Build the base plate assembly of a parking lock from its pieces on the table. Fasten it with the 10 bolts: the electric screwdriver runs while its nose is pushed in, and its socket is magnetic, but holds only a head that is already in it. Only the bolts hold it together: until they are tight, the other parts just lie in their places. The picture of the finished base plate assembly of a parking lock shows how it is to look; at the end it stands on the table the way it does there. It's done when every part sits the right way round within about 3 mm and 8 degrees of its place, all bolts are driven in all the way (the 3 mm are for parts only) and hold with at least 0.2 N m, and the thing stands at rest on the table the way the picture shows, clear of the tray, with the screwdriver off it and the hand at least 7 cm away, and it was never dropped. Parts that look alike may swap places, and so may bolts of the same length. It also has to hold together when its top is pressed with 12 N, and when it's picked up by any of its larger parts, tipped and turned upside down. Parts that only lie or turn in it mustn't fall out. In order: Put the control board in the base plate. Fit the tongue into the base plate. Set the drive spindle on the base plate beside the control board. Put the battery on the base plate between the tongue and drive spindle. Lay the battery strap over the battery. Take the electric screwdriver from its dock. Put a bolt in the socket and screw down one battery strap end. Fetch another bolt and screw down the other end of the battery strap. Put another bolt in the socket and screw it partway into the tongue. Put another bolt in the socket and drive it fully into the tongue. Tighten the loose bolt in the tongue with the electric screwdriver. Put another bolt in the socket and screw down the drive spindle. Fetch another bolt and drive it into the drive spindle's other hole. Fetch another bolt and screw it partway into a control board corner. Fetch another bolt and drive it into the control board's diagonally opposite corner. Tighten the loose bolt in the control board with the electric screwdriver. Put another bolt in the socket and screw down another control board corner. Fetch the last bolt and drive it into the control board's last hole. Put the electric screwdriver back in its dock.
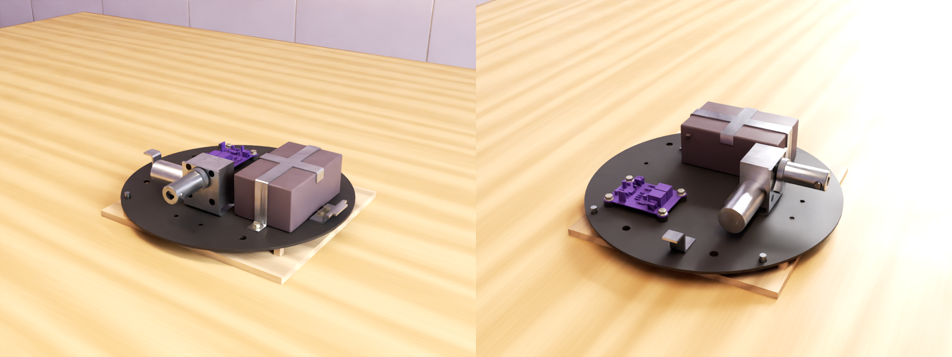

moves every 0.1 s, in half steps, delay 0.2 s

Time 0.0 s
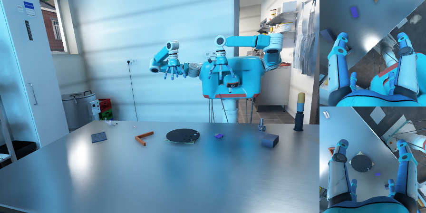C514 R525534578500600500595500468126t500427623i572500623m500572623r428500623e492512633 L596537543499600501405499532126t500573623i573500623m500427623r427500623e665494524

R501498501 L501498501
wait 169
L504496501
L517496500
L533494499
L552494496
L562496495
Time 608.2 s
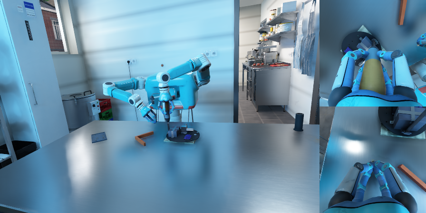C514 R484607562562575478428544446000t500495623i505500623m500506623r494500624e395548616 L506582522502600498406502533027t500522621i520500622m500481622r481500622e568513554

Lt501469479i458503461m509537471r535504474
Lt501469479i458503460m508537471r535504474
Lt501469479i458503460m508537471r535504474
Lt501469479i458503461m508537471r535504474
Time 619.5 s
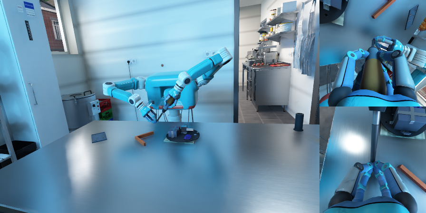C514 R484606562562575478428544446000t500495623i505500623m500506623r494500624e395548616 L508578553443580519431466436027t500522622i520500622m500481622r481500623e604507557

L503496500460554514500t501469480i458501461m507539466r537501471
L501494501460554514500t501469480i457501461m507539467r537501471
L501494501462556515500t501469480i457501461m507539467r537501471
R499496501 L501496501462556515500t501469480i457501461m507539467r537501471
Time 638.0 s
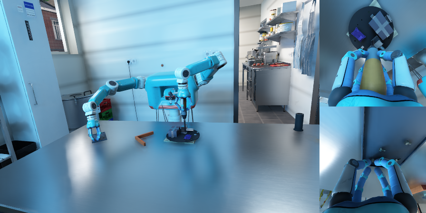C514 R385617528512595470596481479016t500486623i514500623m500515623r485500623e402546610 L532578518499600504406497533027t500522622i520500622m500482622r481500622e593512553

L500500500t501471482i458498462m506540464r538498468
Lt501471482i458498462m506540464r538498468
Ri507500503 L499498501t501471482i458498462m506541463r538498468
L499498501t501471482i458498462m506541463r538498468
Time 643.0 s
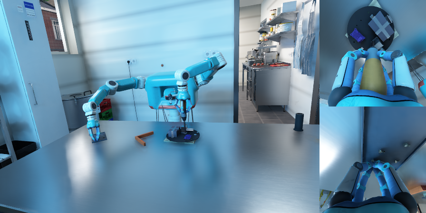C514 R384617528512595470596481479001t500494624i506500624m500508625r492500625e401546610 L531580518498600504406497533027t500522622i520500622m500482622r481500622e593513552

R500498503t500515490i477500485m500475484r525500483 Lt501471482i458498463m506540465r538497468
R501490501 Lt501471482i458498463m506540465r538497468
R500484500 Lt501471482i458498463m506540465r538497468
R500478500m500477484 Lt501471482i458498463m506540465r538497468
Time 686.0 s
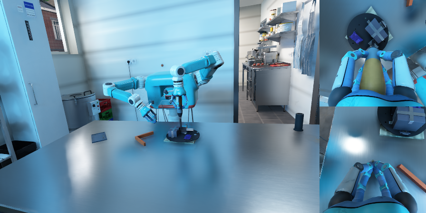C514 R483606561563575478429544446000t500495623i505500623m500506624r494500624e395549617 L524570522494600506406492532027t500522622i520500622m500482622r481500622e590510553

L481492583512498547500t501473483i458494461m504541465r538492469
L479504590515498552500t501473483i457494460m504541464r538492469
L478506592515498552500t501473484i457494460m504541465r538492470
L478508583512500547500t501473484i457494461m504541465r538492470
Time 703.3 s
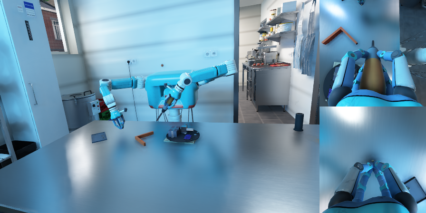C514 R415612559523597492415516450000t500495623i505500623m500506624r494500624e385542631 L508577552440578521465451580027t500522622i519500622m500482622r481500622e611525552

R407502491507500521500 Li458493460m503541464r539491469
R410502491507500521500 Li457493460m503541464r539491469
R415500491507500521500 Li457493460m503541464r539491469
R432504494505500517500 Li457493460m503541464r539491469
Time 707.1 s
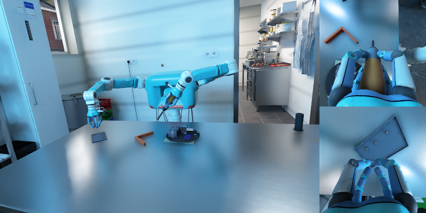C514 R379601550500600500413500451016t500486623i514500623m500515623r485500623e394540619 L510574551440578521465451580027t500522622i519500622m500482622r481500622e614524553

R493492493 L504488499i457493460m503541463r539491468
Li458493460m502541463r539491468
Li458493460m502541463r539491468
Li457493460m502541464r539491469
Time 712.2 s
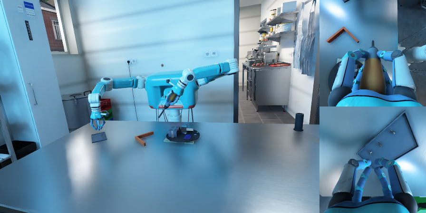C514 R384610556493600502410495457016t500486623i514500623m500515623r485500623e389540625 L512571550440578521465451580027t500522622i519500622m500482622r481500622e615524554

R501506501 Li458493460m502541463r539491468
Li458493460m502541463r539491468
Li457493460m502541463r539491468
Li457493460m502541463r539491468
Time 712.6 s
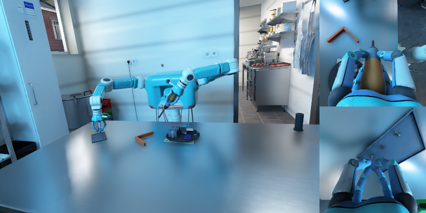C514 R384612556493600502410495457016t500486623i514500623m500515623r485500623e389541625 L512571550440578521465451580027t500522622i519500622m500482622r481500622e615524554

Li457493460m502541463r539491468
Li458493460m502541463r539491468
Li458493460m502541463r539491468
Li457493460m502541463r539491468
Li457493460m502541463r539491468
Li457493460m502541463r539491468
Li458493460m502541463r539491468
Li458493460m502541463r539491468
R501498501 Li457493460m502541463r539491468
R503504503500502500500 Li457493460m502541463r539491468
R501510504500504500500 Li457493460m502541463r539491468
R500512503500504500500 Li458493460m502541463r539491468
R499514501 Li458493460m502541463r539491468
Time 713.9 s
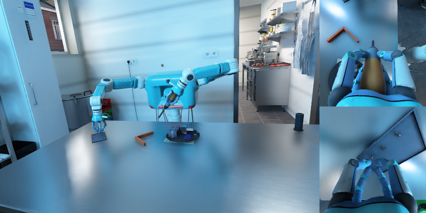C514 R384614556493600503409495458016t500486623i514500623m500515623r485500623e389542624 L512571550440578521465451580027t500522622i519500622m500482622r481500622e615524554

R500514503 Li457493460m502541463r539491468
R500512503 Li457493460m502541463r539491468
R500508503 Li457493460m502541463r539491468
R500506503 Li458493460m502541463r539491468
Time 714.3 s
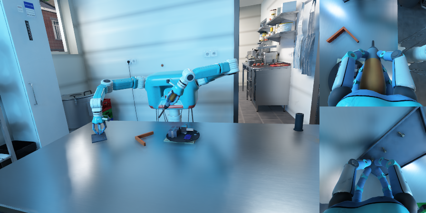C514 R384617556493600503409495459016t500486623i514500623m500515623r485500623e390544624 L512571550440578521465451580027t500522622i519500622m500482622r481500622e615524554

Li458493460m502541463r539491468
Li457493460m502541463r539491468
L500496503i457493460m502541463r539491468
Rt500499501 Li457493460m502541463r539491468
Ri501500501 Li458493460m502541463r539491468
Rt500503501i497500501m500496500r504500500 Li458493460m502541463r539491468
R501502501t500504500i496500500m500495500r505500500 Li457493460m502541463r539491468
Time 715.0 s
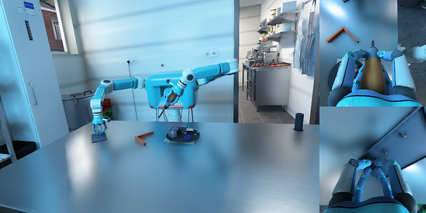C514 R384618556493600502409495459015t500486623i514500623m500515623r485500623e390544624 L512571550440578521465451580027t500522622i519500622m500482622r481500622e615524554

R503502500t500505500i495500500r505500500 Li457493460m502541463r539491468
Rt500505500i495500500m500495500r505500500 Li457493460m502541463r539491468
R501504501t500504500i496500500m500495500r505500500 Li458493460m502541463r539491468
R501504501t500504500i495500500m500495500r505500500 Li458493460m502541463r539491468
Rt500505500i495500500m500494499r506500499 Li457493460m502541463r539491468
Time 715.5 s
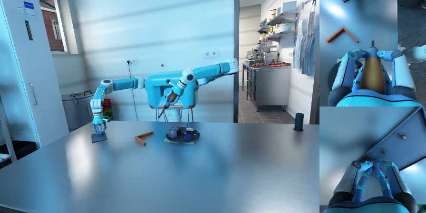C514 R385618556493600502409495459003t500493623i508500623m500509624r491500624e390544624 L512571550440578521465451580027t500522622i519500622m500482622r481500622e615524554

Rt500503499i496500498m500494497r506500497 Li457493460m502541463r539491468
Rt500509495i487500493m500486492r515500492 Li457493460m502541463r539491468
R501502501t500514491i480500487m500478486r522500486 Li458493460m502541463r539491468
R501494501t500514491i479500486m500477485r523500485 Li458493460m502541463r539491468
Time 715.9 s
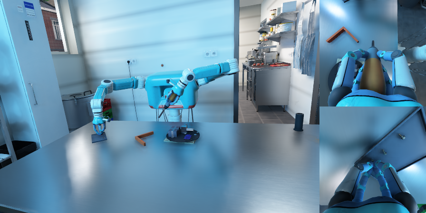C514 R385618556493600502409495459000t500494624i506500624m500508624r492500624e390544624 L512572550440578521465451580027t500522622i519500622m500482622r481500622e615524554

R501486501 Li457493460m502541463r539491468
R501478501 Li457493460m502541463r539491468
R503474503 Li457493460m502541463r539491468
R500476503 Li458493460m502541463r539491468
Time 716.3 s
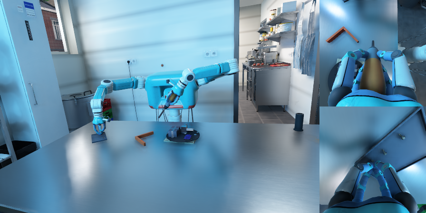C514 R385616556493600503409495459000t500496623i505500623m500506624r493500624e390543624 L512571550440578521465451580027t500522622i519500622m500482622r481500622e615524554

R499482501 Li458493460m502541463r539491468
Li457493460m502541463r539491468
R501496501 Li457493460m502541463r539491468
Li457493460m502541463r539491468
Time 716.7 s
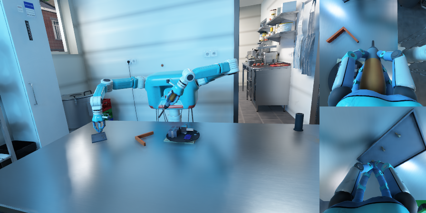C514 R385613556493600503409495459000t500496623i505500623m500506624r493500624e389542624 L512571550440578521465451580027t500522622i519500622m500482622r481500622e615524554

Li458493460m502541463r539491468
Li458493460m502541463r539491468
Li457493460m502541463r539491468
Li457493460m502541463r539491468
Li457493460m502541463r539491468
Li458493460m502541463r539491468
Li458493460m502541463r539491468
Li457493460m502541463r539491468
Li457493460m502541463r539491468
Li458493460m502541463r539491468
Li458493460m502541463r539491468
Li458493460m502541463r539491468
Li458493460m502541463r539491468
Li458493460m502541463r539491468
Li458493460m502541463r539491468
Li458493460m502541463r539491468
Li458493460m502541463r539491468
Li458493460m502541463r539491468
Li458493460m502541463r539491468
Li458493460m502541463r539491468
Li458493460m502541463r539491468
Li458493460m502541463r539491468
Li458493460m502541463r539491468
R508496503499500499500 Li458493460m502541463r539491468
R521496504499500496500 Li458493460m502541463r539491468
R540494506497498491500 Li458493460m502541463r539491468
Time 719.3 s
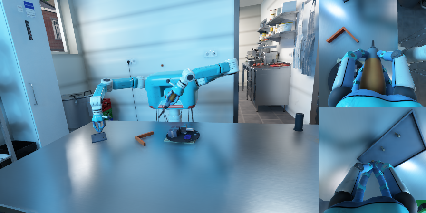C514 R386613556494600502409495459000t500496623i505500623m500506624r493500624e389542625 L512571550440578521465451580027t500522622i519500622m500482622r481500622e615524554

R561492505494498486500 Li458493460m502541463r539491468
R576490506492498483500e493490513 Li458493461m502541463r539491468
R588490507492498480500 Li458493461m502541463r539491468
R595490505492498480500 Li458493461m502541463r539491468
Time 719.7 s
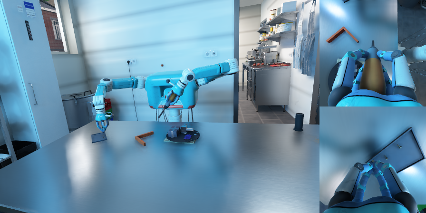C514 R396612557501600499409501458000t500496623i505500623m500506624r493500624e388540627 L512571550440578521465451580027t500522622i519500622m500482622r481500622e615523554

R593492507493498479500 Li458493461m502541463r539491468
R593490507492498477500 Li458493461m502541463r539491468
R593492509490498479500 Li458493461m502541463r539491468
R595492508490498479500 Li458493461m502541463r539491468
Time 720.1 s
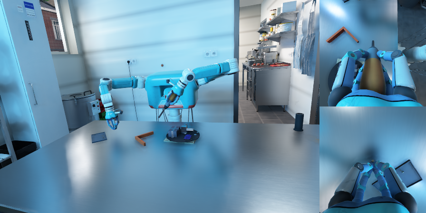C514 R416610558517598494411512456000t500496623i505500623m500506624r493500624e387541628 L512572550440578521465451580027t500522622i519500622m500482622r481500622e615523554

R596490507492496477500e504504493 Li458493461m502541463r539491468
R598490508493496479500 Li458493461m502541463r539491468
R598492508492498480500 Li458493461m502541463r539491468
R595496508490498479500 Li458493461m502541463r539491468
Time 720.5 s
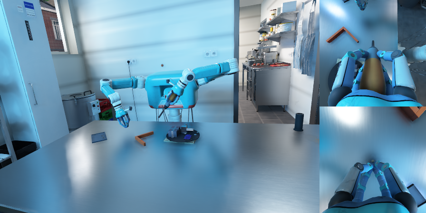C514 R441609559534593487415525453000t500496623i505500623m500506624r493500624e388542627 L512571550440577521465451580027t500522622i519500622m500482622r481500622e615523554

R593492507492498477500 Li458493461m502541463r539491468
R592490508492498477500 L501494501504494499500i458493461m502541463r539491468
R593490507490496479500e514516478 L503496503513482496500i458493461m502541463r539491468
R589492505492498480500 L501500504520472492500i458493461m502541463r539491468
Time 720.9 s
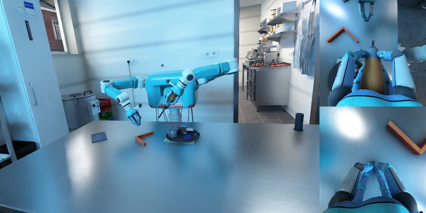C514 R459608560547586483420534451000t500496623i505500623m500506624r493500624e390546624 L512571550440578521464451580027t500522622i519500622m500482622r481500622e615523554

R583494505493498482500 L501502507527462490500i458493461m502541463r539491468
R566494505494498486500 L500500508530456490500i458493461m502541463r539491468
R548496503496498490500 L501502507531454489500i458493461m502541463r539491468
R531496503496500493500 L501500507530458490500i458493461m502541463r539491468
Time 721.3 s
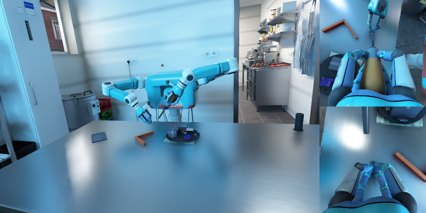C514 R478607561559578479426542447000t500496623i505500623m500506624r493500624e394550618 L512572551440578520444442559027t500522622i519500622m500482622r481500622e615521554

L501500507524466490500i458493461m502541463r539491468
L503498506516478493500i458493461m502541463r539491468
L500496503507490499500i458493461m502541463r539491468
Li458493461m502541463r539491468
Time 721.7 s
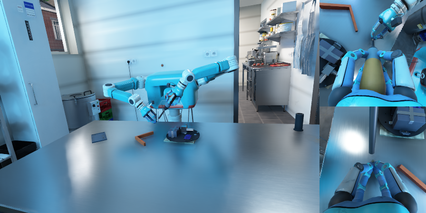C514 R484606561563575478428544446000t500496623i505500623m500506624r493500624e395551617 L512574552441578519427438528027t500522622i519500622m500482622r481500622e614519555

L501496501i458493461m502541463r539491468
Li458493461m502541463r539491468
Li458493461m502541463r539491468
Li458493461m502541463r539491468
Li458493461m501541463r539491468
Li458493461m501541463r539491468
Li458493461m501541463r539491468
Li458493461m501541463r539491468
Li458493461m501541463r539491468
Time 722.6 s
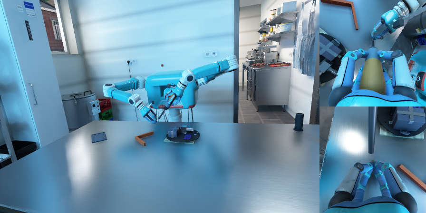C514 R483606561563575478428544446000t500496623i505500623m500506624r493500624e395551617 L512574552440578519426437525027t500522622i519500622m500482622r481500622e614519555

Li458493461m501541463r539491468
Li458493461m501541463r539491468
Li458493461m501541463r539491468
Li458493461m501541463r539491468
Li458493461m501541463r539491468
Li458493461m501541463r540491468
Li458493461m501541463r540491468
Li458493461m501541463r540491468
Li458493461m501541463r540491468
Li458493461m501541463r540491468
Li458493461m501541463r540491468
Li458493461m501541463r540491467
Li458493461m501541463r540491467
Li458493461m501541463r540491467
Li458493461m501541463r540491468
Li458493461m501541463r540491467
Li458493461m501541463r540491467
Li458493461m501541463r540491467
L499496501i458493461m501541463r540491467
L491500503i458493461m501541463r540491467
L486506503i458493461m501541463r540491467e482496496
L487508501i458493461m501541463r540491467
L490504501i458493461m501541463r540491467
R501494501 L493504504i458493461m501541463r540491467
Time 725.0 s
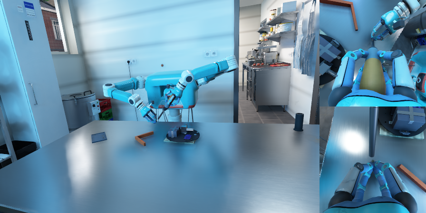C514 R483607561563575478428544446000t500496623i505500623m500506624r493500624e395551617 L510575552440578519426437525027t500522622i519500622m500482622r481500622e612519554

L496502504i458493461m501541463r540491467
L497500503i458493461m501541463r540491467
L500500503501498499500i458493461m501541463r540491467
L499500504506492497500i458493461m501541463r540491467
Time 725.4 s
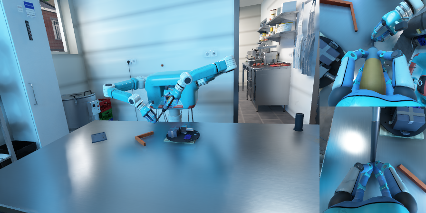C514 R483606561562575478428544446000t500496623i505500623m500506624r493500624e395551617 L508577552440578519426437525027t500522622i519500622m500482622r481500622e610519553

L499498504513484496500i458493461m501541463r540491467
L499498504523468492500i458493461m501541463r540491467
R501494501 L500498503531454489500i458493461m501541463r540491467
L499498504535450488500i458493461m501541463r540491467
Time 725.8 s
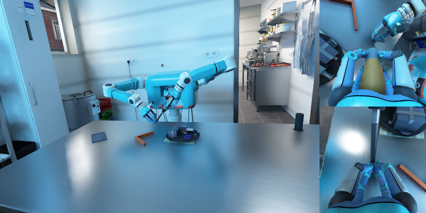C514 R483607561562575478428544446000t500496623i505500623m500506624r493500624e395551617 L508577552441578519423438513027t500522622i520500622m500482622r481500622e609517554

L500498503535450488500i458493461m501541463r540491467
L500496503535450488500i458493461m501541463r540491467
L499496504535448488500i458493461m501541463r540491467e486474508
L497496503538446488500i458493461m501541463r540491467
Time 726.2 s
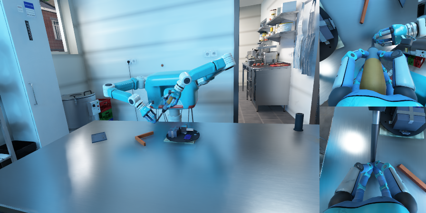C514 R483606561562575478428544446000t500496623i505500623m500506624r493500624e395551617 L508578553441579517421448468027t500522622i520500622m500482622r481500622e608513555

L499496501540446486500i458493461m501541463r540491467
L501496501540444486500i458493462m501541463r540491467
L500496503530456490500i458493461m501541463r540491467
L500496503500498500500i458493461m501541463r540491467
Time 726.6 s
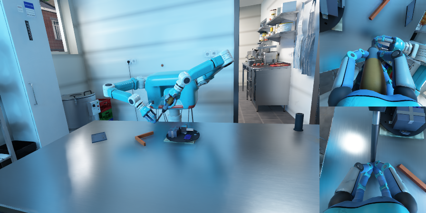C514 R483606561562575478428544446000t500496623i505500623m500506624r493500624e395551617 L508577553443580517443475422027t500522622i520500622m500482622r481500622e605508557

L501496501473538510500i458493461m501541463r540491467
L501498501462554512500i458493461m501541463r540491467e507518493
L500498503460556514500i458493461m501541463r540491467
L500496503460556514500i458493461m501541463r540491467
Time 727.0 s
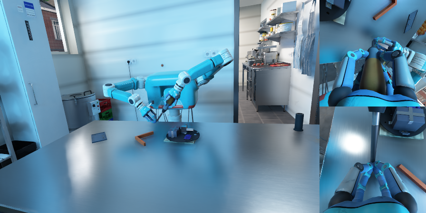C514 R483606561562575478428544446000t500496623i505500623m500506624r493500624e395551617 L508577553442580517435467431027t500522622i520500622m500482622r481500622e606510556

L501496501460554514500i458493462m501541463r540491468
L501496501462554515500i458493461m501541463r540491467
L501496501462554515500i458493461m501541463r540491467
L500496500460554514500i458493461m501541463r540491467
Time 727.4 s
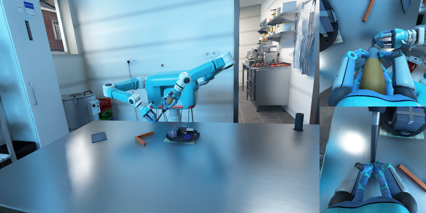C514 R483606561562575478428544446000t500496623i505500623m500506624r493500624e395551617 L508577553441579517420446476027t500522622i520500622m500482622r481500622e608515554

R500498503 L500496500460554514500i458493461m501541463r540491467e503518494
R496500504 L499496501460556514500i458493461m501541463r540491467
R496502504 L501496501460556514500i458493461m501541463r540491467
R493504504 L503496500462554515500i458493461m501541463r540491467
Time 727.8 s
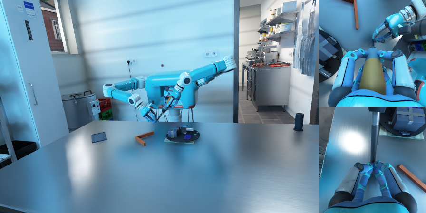C514 R483606561563575478428544446000t500496623i505500623m500506624r493500624e395551617 L508578552440578519426438526027t500522622i519500622m500482622r481500622e610520553

R491506506 L501494499463552514500i458493461m501541463r540491467
R490510507 L501494499465548512500i458493461m501541463r540491467
R487512507 L501496501470540510500i458493461m501541463r540491467
R480510508 L501496501484522504500i458493461m501541463r540491467
